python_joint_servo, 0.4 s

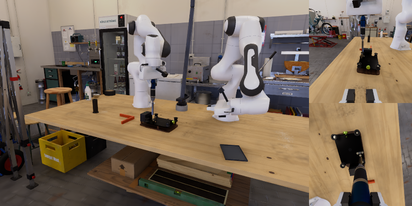R joints -3 1 42 126 0 53 -35, 471 -20 1041, 1 1 -100, 97 -26 0, 30. L joints -28 15 5 143 69 88 21, 456 324 937, 9 -98 -15, -100 -9 0, 16. Camera 1516 540 1229, -86 -45 -25, -47 88 0
right.servo_j([-0.047, 0.010, 0.737, 2.203, -0.004, 0.917, -0.619])
right.gripper.move(0.030)
left.servo_j([-0.494, 0.270, 0.082, 2.498, 1.202, 1.528, 0.360])
left.gripper.move(0.016)

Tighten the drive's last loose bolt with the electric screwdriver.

right.servo_j([-0.043, 0.034, 0.737, 2.213, -0.025, 0.889, -0.603])
right.gripper.move(0.000)
